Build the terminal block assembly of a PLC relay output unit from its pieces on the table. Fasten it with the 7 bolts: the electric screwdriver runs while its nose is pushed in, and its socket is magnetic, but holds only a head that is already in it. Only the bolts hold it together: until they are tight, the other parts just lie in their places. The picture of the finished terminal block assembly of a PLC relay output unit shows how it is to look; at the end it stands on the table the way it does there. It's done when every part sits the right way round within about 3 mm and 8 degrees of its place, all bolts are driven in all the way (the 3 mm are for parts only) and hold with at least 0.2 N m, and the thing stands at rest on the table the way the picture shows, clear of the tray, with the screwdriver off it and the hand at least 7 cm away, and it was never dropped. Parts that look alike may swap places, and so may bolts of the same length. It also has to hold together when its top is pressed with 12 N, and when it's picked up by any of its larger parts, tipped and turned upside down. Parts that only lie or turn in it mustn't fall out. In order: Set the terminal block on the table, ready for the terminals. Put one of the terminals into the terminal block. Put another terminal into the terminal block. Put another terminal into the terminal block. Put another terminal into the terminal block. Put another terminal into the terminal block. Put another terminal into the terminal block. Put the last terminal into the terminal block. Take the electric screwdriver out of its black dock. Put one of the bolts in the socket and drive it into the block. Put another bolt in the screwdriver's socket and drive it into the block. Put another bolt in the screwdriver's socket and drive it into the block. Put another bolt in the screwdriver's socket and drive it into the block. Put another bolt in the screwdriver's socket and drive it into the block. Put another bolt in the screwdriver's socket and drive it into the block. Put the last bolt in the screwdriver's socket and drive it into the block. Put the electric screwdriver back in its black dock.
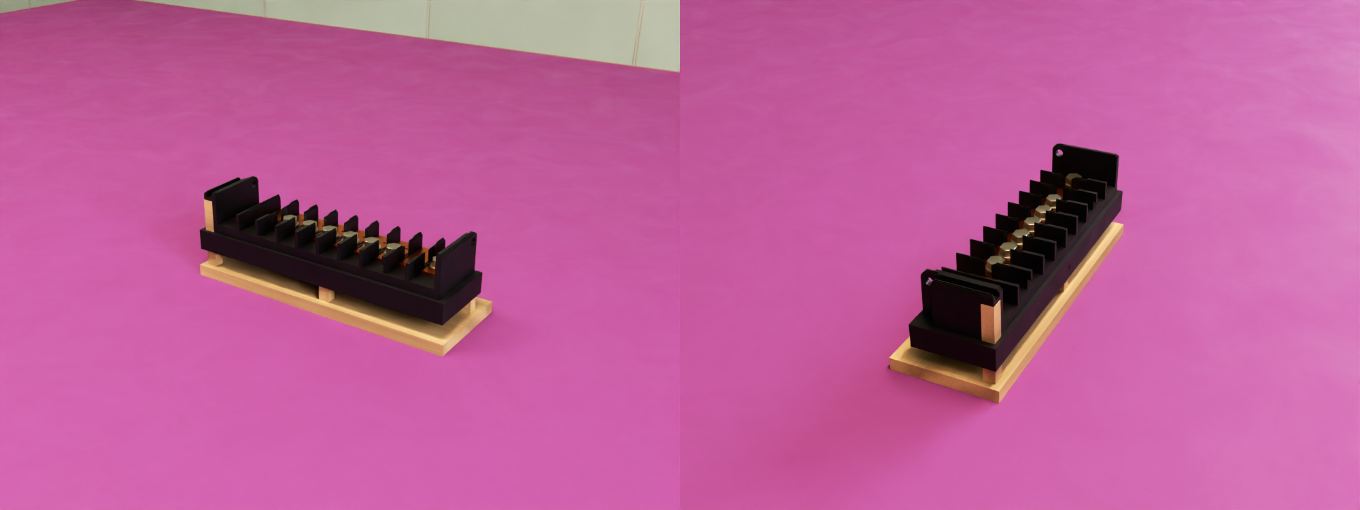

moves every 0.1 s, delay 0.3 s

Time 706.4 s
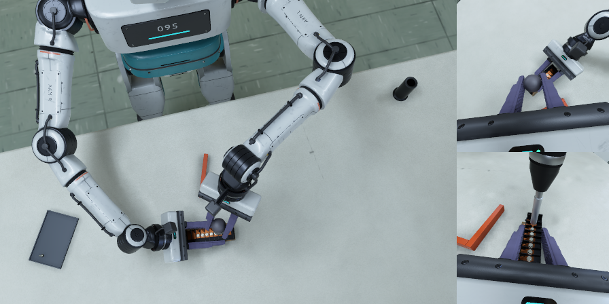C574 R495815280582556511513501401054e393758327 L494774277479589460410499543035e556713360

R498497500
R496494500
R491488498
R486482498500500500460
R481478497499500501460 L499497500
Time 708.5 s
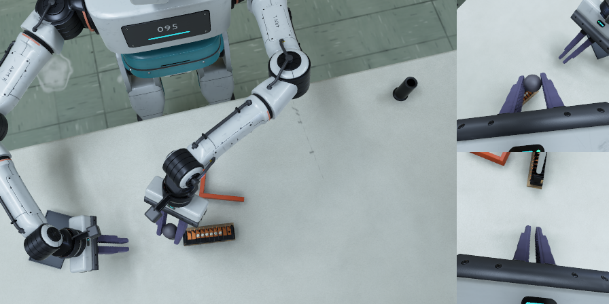C574 R425801269540591504514499401011e360731331 L464766272479589460410499543035e529709351

R447505496500503515500 L499500500
R447506496500503515500
R448506495499504515500e498494502 L500499500
R450507495499504515500 Le500499500
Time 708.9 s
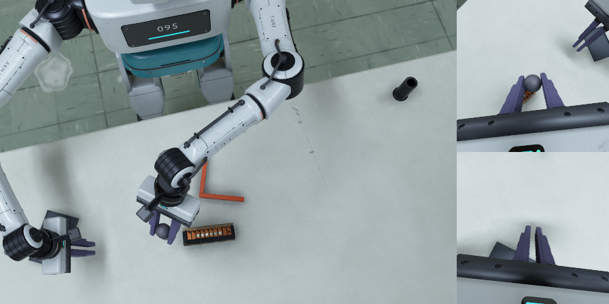C574 R399803267517599502509500400011e357728333 L462766272479589460410499543035e528709351

R451507496500504515500
R456509498500504513500
R463512499499503511500
R474510499499502507500
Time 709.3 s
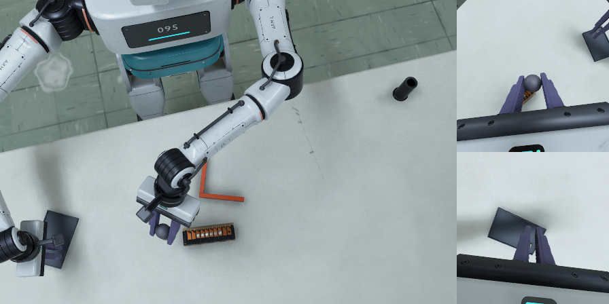C574 R377806265494600501503501400011e356725334 L462766272479589460410499543035e528709351

R485509499500502504500
R494506500
R499503500
R500501500
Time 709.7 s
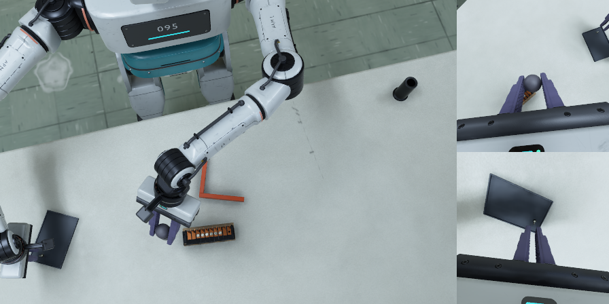C574 R365810264484599501499500400011e356727334 L462766272479589460410499543035e528709351

hold
hold
hold
hold
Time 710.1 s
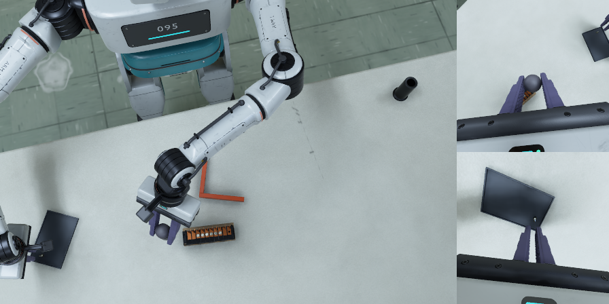C574 R364812264483598501499501400011e356728334 L462766272479589460410499543035e528709351

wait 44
R500500500500500500505
R501501500
R503504500
R504507500
R505508499500500500497
R505508499
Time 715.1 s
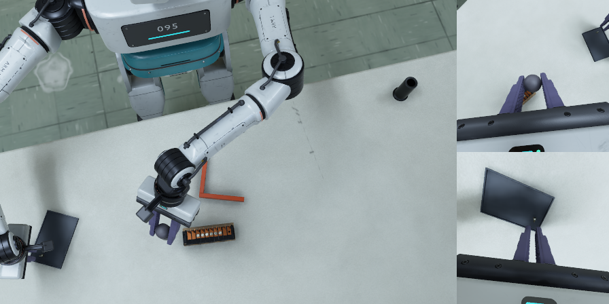C574 R365813264483598501499501400016e356728334 L462766272479589460410499543035e528709351

R503508500
R501507500
R500505500
R500504500
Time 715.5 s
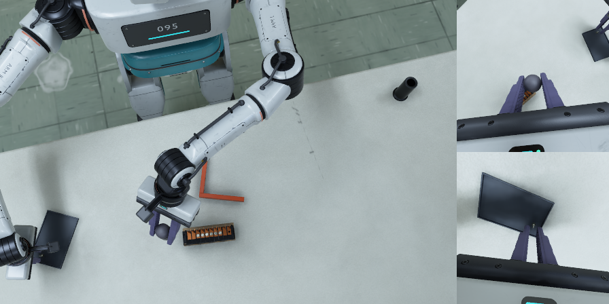C574 R367816264483598501499501400013e358730333 L462766272479589460410499543035e528709351

hold
R500501500
R500500500500499501497
hold
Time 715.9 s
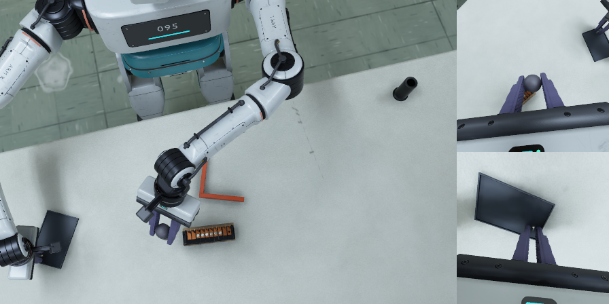C574 R367818264483598501499501400013e358731333 L462766272479589460410499543035e528709351

R500500500500500500500
R500500500500500499495
hold
hold
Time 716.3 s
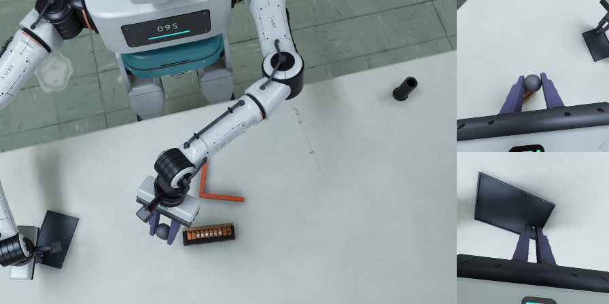C574 R367818264482598501500501400011e358731332 L462766272479589460410499543035e528709351

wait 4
R501499501
hold
R501500501
R502501502
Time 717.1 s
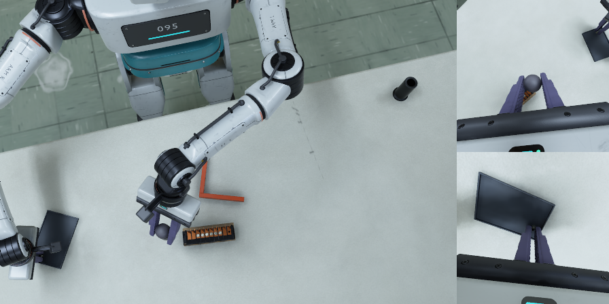C574 R367818264483598501500501400009e358731333 L462766272479589460410499543035e528709351

hold
hold
R500501500
R500501500500500500504
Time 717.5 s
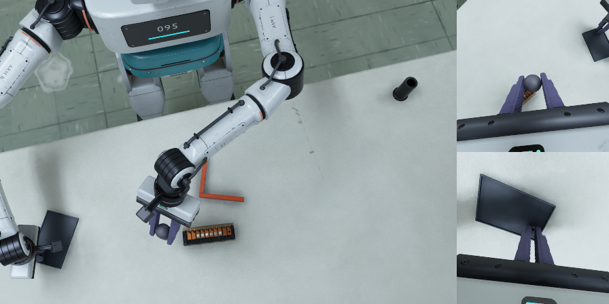C574 R367818264483598501500501400009e358731333 L462766272479589460410499543035e528709351

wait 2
R500501500500501500500
R499501500500503500500
R498500501500505500500
R498500501500507500500
R498500501500507500500
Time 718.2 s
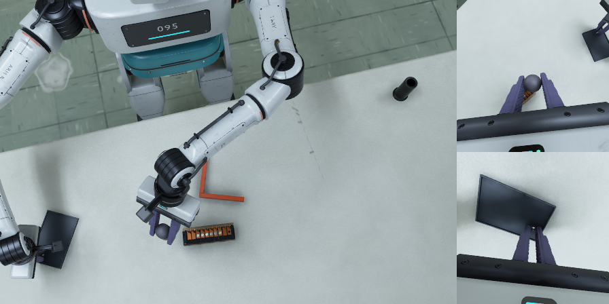C574 R367818264483598501498501400013e358731333 L462766272479589460410499543035e528709351

R498500500500506500500
R498500500500504500500
R499501500
R500501500499501500500
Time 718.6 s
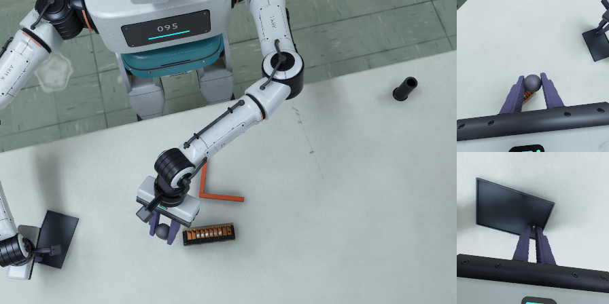C574 R366818265483598503489501401013e359732332 L462766272479589460410499543035e528709351

hold
hold
hold
hold
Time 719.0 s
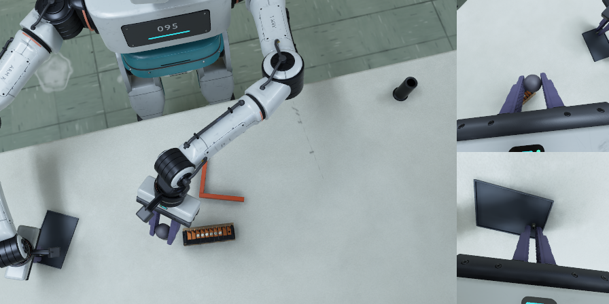C574 R366819265483598503485500401013e358732332 L462766272479589460410499543035e528709351

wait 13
R500500500
hold
hold
R500500500500500500487
hold
hold
hold
hold
hold
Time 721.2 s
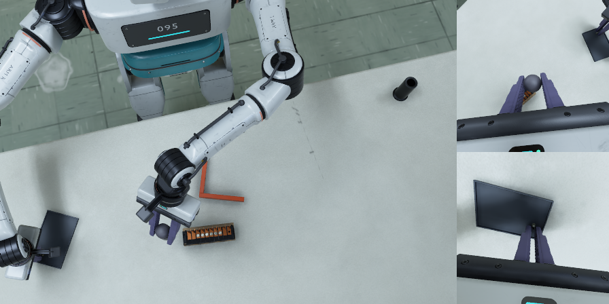C574 R366819265483598503485500401002e359732332 L462766272479589460410499543035e528709351

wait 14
R500498500
R500494500
R505488501501499498500
R513485502501499495500
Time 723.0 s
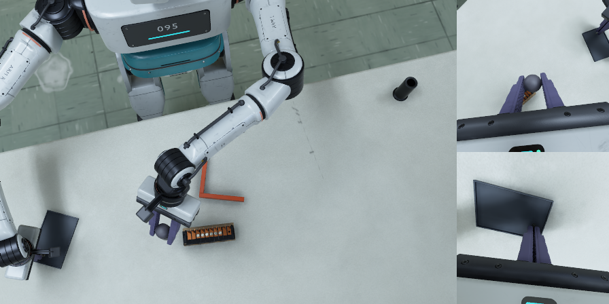C574 R366819265483598503485500401003e358732332 L462766272479589460410499543035e528709351

R525487504502498490500
R537491506503496485500
R547495506504495481500e501501499
R552498506503495479500 Le500499500
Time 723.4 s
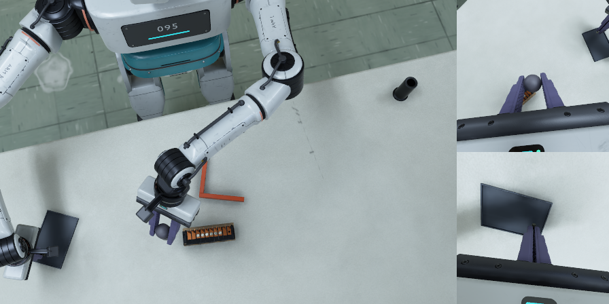C574 R370813265488599504487502401003e357730333 L462766272479589460410499543035e528709351

R554497506502496478500e502509499
R556496507502496477500
R554499507501496477500
R554498506500496477500
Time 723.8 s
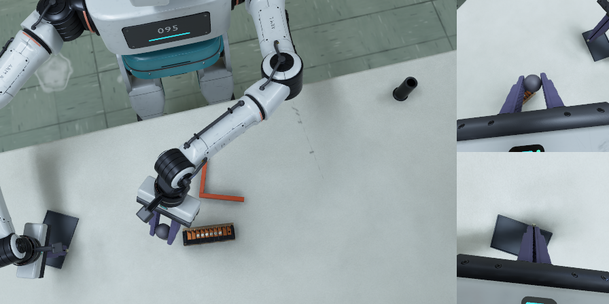C574 R391811268517598508496509400003e358731333 L462765272479589460410499543035e528708351

R554496506500497477500
R554494506500497477500e504516500
R553494506499498476500
R552495505498498476500
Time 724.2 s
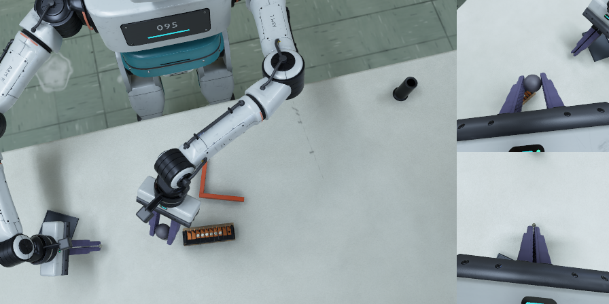C574 R415810271548587512506511401003e360739333 L462766272479589460410499543035e528708351

R550495504498499477500
R549497504498500479500
R543498504498500483500e513520501
R536499503498501487500
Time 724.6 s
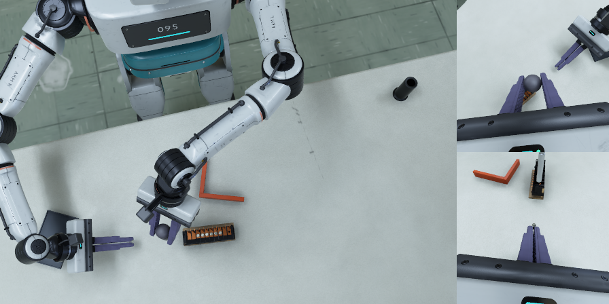C574 R439808274575564513513506401003e363749333 L462766272479589460410499543035e528709351

R526500502499501492500
R518502502
R510501501e506507500
R504501501
